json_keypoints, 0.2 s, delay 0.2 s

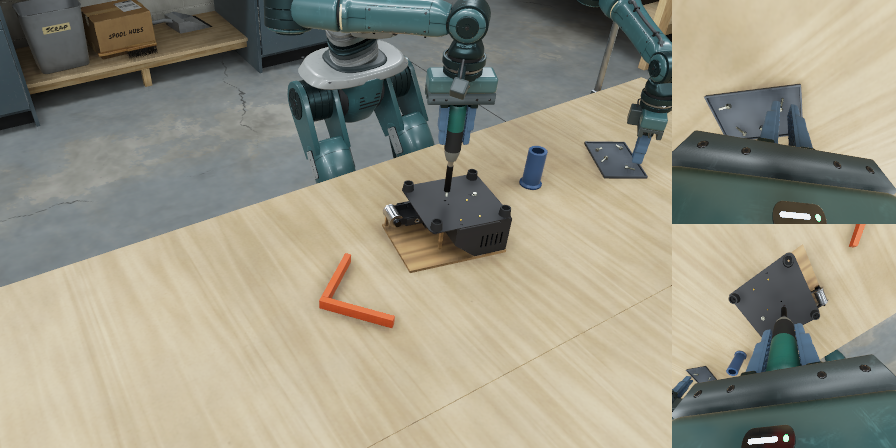R 541 -186 224, 0 0 -100, -51 -86 0, 30. L 585 324 44, 0 0 -100, 63 -78 1, 13. Base. Camera 1260 -852 794, -67 40 -63, 51 86 0
{"right": {"points": [540.2, -186.0, 343.6, 553.4, -164.0, 223.7, 527.8, -207.1, 223.5]}, "left": {"points": [584.3, 324.7, 163.7, 594.9, 311.4, 43.7, 574.4, 336.9, 43.6]}, "base": [0.0, 0.0, 0.000]}

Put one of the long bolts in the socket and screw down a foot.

{"right": {"points": [540.1, -187.1, 336.6, 545.6, -178.2, 216.7, 535.4, -195.4, 216.6]}, "left": {"points": [582.8, 326.2, 141.2, 593.4, 313.0, 21.3, 572.9, 338.5, 21.2]}, "base": [0.0, -0.2, 0.000]}
